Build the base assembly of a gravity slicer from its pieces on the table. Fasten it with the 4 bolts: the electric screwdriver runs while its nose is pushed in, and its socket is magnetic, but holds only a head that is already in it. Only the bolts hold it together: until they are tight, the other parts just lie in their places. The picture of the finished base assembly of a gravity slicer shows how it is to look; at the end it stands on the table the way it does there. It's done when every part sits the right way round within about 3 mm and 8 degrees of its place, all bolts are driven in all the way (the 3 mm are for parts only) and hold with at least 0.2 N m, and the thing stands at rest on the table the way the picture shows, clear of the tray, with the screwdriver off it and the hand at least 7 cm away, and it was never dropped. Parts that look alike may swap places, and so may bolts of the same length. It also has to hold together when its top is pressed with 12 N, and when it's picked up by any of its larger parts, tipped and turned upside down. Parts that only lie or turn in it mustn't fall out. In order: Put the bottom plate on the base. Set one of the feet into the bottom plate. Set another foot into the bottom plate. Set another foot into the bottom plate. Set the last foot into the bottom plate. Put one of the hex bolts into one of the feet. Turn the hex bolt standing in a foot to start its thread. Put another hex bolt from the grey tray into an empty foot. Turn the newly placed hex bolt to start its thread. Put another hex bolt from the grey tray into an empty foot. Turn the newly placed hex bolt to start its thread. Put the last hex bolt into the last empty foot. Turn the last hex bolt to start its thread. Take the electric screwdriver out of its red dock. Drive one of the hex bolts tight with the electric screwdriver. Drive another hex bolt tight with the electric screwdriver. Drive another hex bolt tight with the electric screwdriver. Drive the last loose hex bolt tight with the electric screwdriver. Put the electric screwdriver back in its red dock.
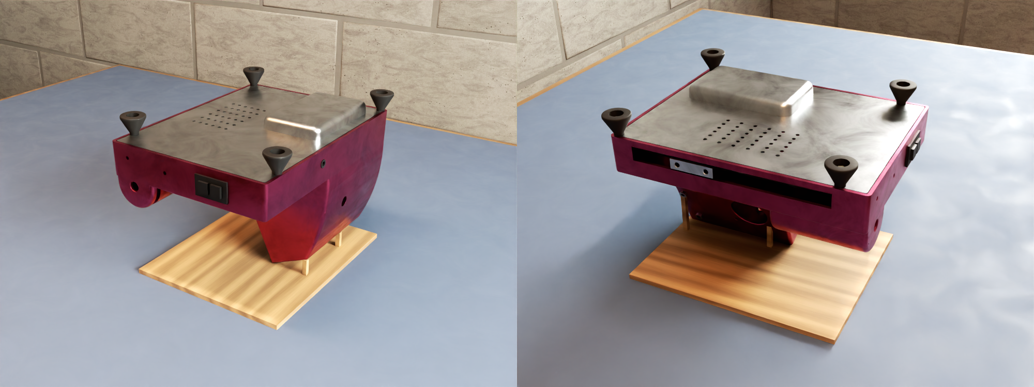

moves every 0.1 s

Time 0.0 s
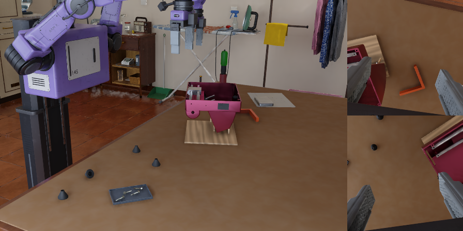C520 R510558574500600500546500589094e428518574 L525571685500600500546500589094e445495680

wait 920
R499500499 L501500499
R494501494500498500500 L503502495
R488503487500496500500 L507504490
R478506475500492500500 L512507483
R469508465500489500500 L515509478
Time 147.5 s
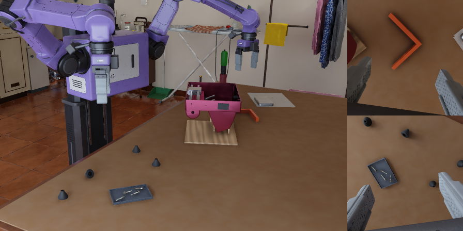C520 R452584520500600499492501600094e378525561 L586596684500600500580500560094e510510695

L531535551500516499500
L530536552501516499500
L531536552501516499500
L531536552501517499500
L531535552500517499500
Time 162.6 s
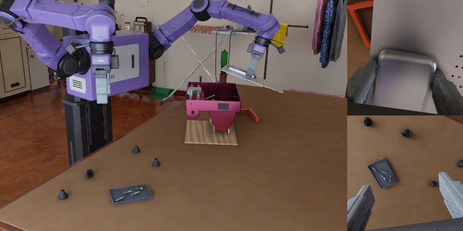C520 R452584520500600499492501600094e378525561 L584595653470595498469488406076e535530706

L471489464493536496500
L471490466493535495500
L472491468493535495500
L472492469493535494500
L472494471494535494500
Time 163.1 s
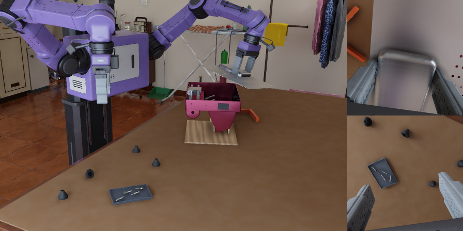C520 R452584520500600499492501600094e378525561 L572591639477597503425484435076e532527703

L472497472494534493500
L472499473494534492500
L472503475494534491500
L472507477495534491500e505505504
L474512480495532491500e512513506
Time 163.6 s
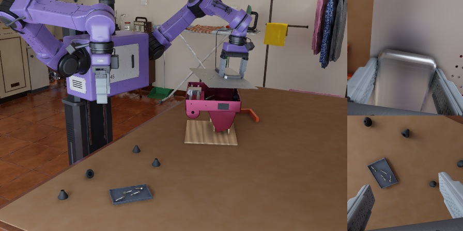C520 R452584520500600499492501600094e378525561 L560592627491600504402492481076e532526703

L478516483496527492500
L485518488497519495500e512514504
L491520494498510497500
L496515498
hold
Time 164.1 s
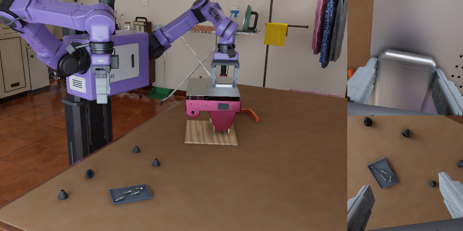C520 R452584520500600499492501600094e378525561 L554600623500600501400500508076e536531704

hold
L499499500500500501500
L499499500
hold
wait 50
L500500500
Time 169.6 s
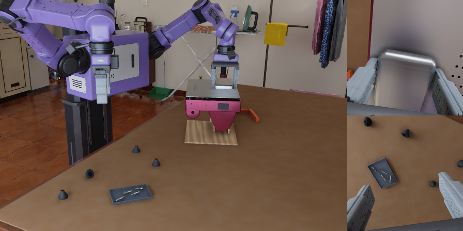C520 R452584520500600499492501600094e378525561 L554601623499600501400499508076e536532704

L501504500
L501508500499500500500
L501508500
L500506500
L500504500
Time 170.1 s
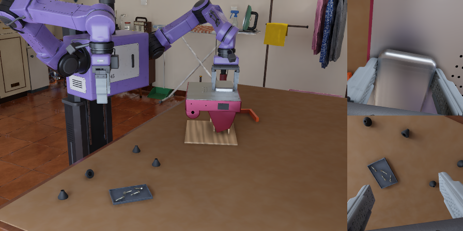C520 R452584520500600499492501600094e378525561 L554604622500600500400500508076e537533704

L500503500
L501502500
L501502501
L501502502
L501502503
L499502503
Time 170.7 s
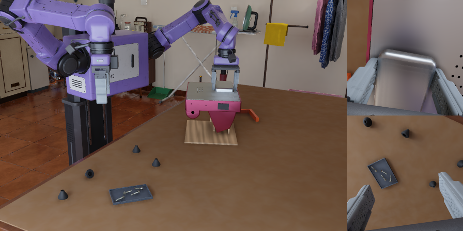C520 R452584520500600499492501600094e378525561 L554604622499600500400499508076e537533704

L498502503
L497502502
L497502500
L498502498
L499502498
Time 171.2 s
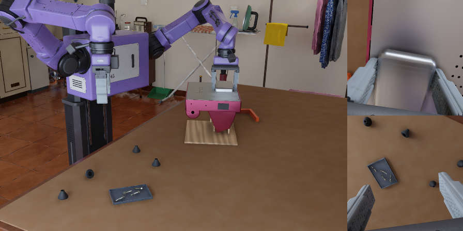C520 R452584520500600499492501600094e378525561 L554604623499600500400499508076e537533704

L501502498
L502502498
L503502500
L503502502
L502502503
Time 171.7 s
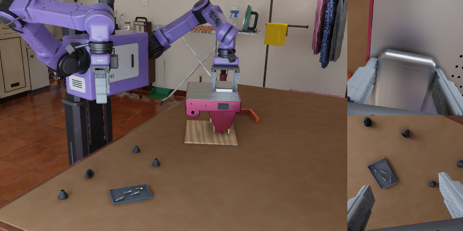C520 R452584520500600499492501600094e378525561 L554604622499600500400499508076e537533704

L501502503
L500502502
hold
L499502501
hold
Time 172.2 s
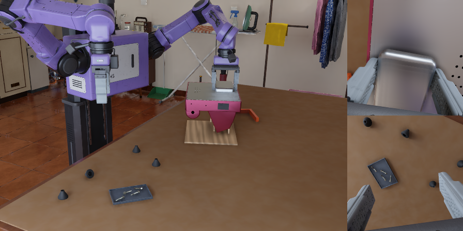C520 R452584520500600499492501600094e378525561 L554604622500600500400500508076e537533704

hold
hold
hold
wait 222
R500501500500498500500 L500503501500500501518
R499504500501494501500
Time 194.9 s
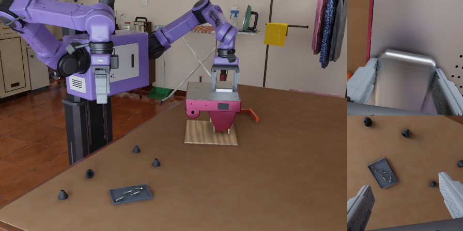C520 R452584520500600499492501600094e378525561 L554604623500600500400500508085e537533704

R499509501503488502500 L500498500
R497515501504482503500 L500490500
R496519500505475504500 L502481503501497500500
R495522500506471504500 L506473510500494500500
R494524500508468504460 L511470522500488500500
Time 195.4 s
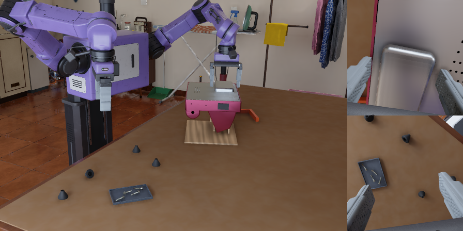C520 R451590520495600504465494594094e379528557 L555599624499600500400499505094e536531705

R494525500509467504460e505520484 L517470535500481500500
R494525500509467504460 L523471546501475500500
R494525500509467503489 L526472552501472500500
R493524500510467502500 L527471555501471500500e493504541
R493524500511467501500 L527471556501470500500
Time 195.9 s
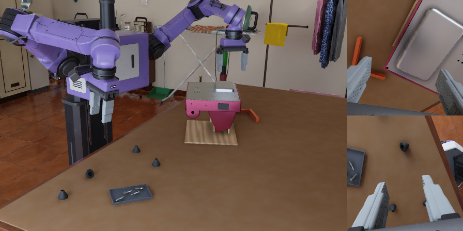C520 R448600520486598513427481565050e382536551 L564587641499600500404499473094e532529720

R494524500512467501500 L527472555501471500500e493508536
R494525500512468501500 L526474552501472500500e494510531
R494525500513468500500 L522478544501476500500
R494525500513468499500 L516483534501481501500e500512518
R493524500514468499500 L511489523501488500500
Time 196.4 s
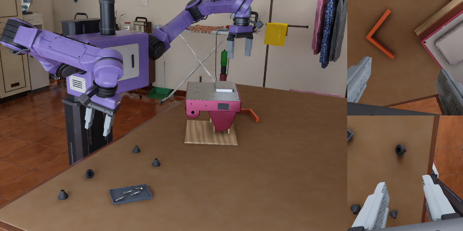C520 R446610521477595522406472520050e385543546 L574577661499600499421499439094e530533733

R494524500514469498500 L506494512501494500500
R494524500515469498500
R494524500516470497500
R494524499517470497500
R494524499517470496500e509521492
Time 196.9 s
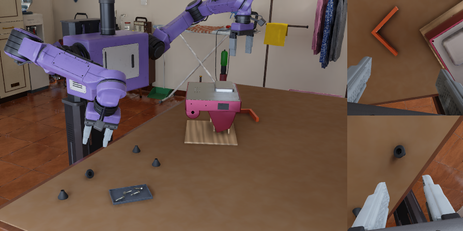C520 R443620521468590530407476471050e389550543 L576575664499600500424500435094e530535734

R494524500517470495500
R494524500518471495500
R494525500517473495500
R495527500516476496500
R497527500512482496500
